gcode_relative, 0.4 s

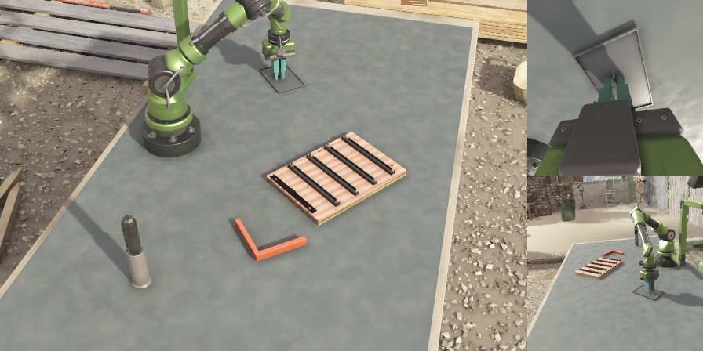R 209 389 15, 0 0 -100, 86 51 -1, 11. Camera 716 -1380 1203, -23 71 -66, 96 29 -2

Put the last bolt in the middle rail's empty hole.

G91 G1 X0.0 Y0.0 Z0.0 A0.0 B0.0 C0.0 S6.0
